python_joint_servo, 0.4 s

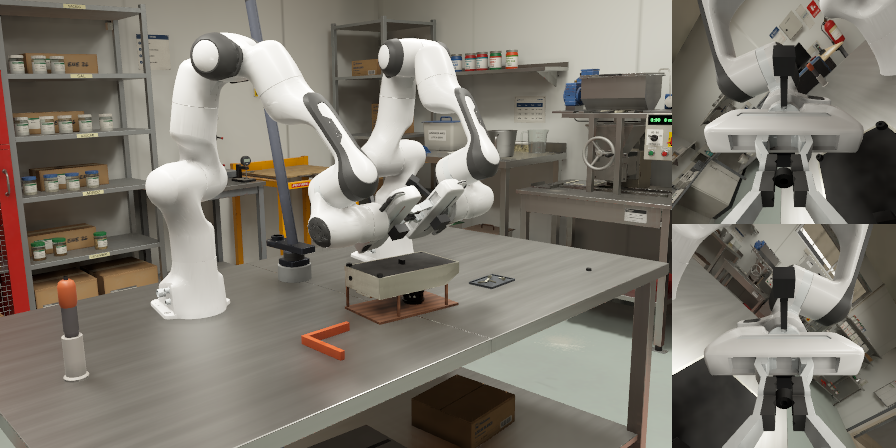R joints 27 11 -1 142 113 78 -20, 447 18 1004, 0 100 0, 70 0 71, 13. L joints 1 8 17 146 105 80 -21, 446 42 1004, 0 -100 0, -70 0 -71, 15. Camera 1541 -1150 1297, -75 64 -19, 65 76 -3
right.servo_j([0.465, 0.192, -0.009, 2.476, 1.981, 1.370, -0.355])
right.gripper.move(0.013)
left.servo_j([0.011, 0.146, 0.300, 2.553, 1.832, 1.398, -0.367])
left.gripper.move(0.015)

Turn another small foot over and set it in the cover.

right.servo_j([0.465, 0.192, -0.008, 2.476, 1.982, 1.369, -0.356])
right.gripper.move(0.000)
left.gripper.move(0.030)
